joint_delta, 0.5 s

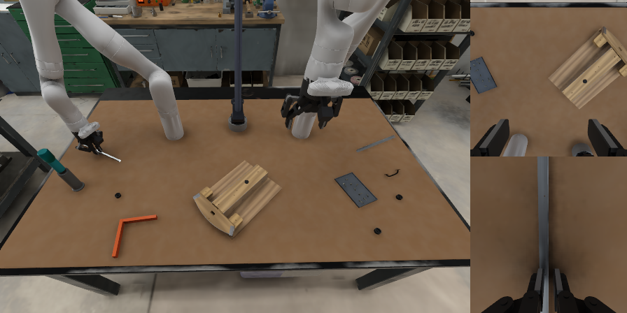R joints -76 36 -8 121 13 23 120, 187 -673 28, -1 0 -100, 89 -45 -1, 11. L joints -14 18 -52 79 14 90 143, 426 174 378, 0 0 -100, 0 -100 0, 85. Camera 879 -33 772, -65 1 -76, 2 100 0

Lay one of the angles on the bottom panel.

R499500499500501500501489
